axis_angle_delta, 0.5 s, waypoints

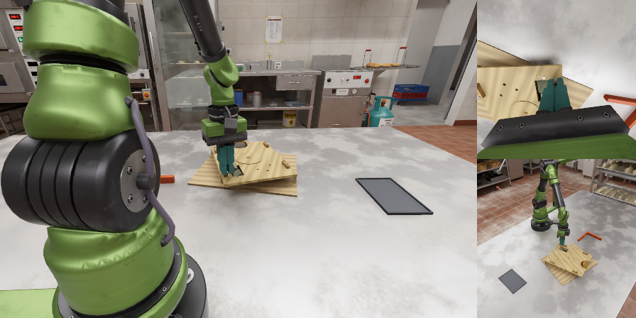R 313 -104 62, 0 0 -100, -35 93 -1, 5. Camera -174 -122 314, 90 -2 -43, -3 -100 -1

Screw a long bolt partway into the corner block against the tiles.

position: 0.0 0.3 -0.2; rotation: 0.00 0.01 -1.00 35.0; gripper: 0.6
